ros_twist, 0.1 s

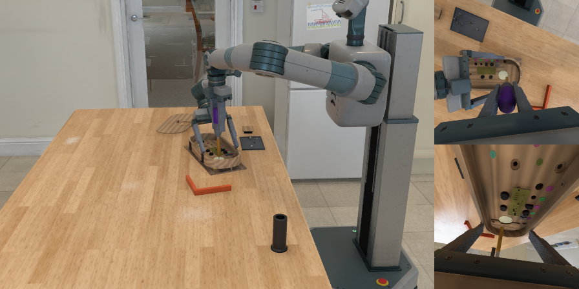R 575 88 828, -24 67 -70, -94 -34 0, 128. L 579 118 921, -3 -1 -100, -50 87 0, 34. Base. Camera 646 1947 1562, -3 -93 -36, -100 4 -1

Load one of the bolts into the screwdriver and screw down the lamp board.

right_twist: {linear: {x: 0.000, y: 0.000, z: 0.000}, angular: {x: 0.00, y: 0.00, z: 0.00}}
right_gripper: {position: 0.128}
left_twist: {linear: {x: 0.008, y: 0.001, z: -0.004}, angular: {x: 0.00, y: 0.00, z: 0.00}}
left_gripper: {position: 0.024}
cmd_vel: {linear: {x: 0.000, y: 0.000}, angular: {z: 0.00}}
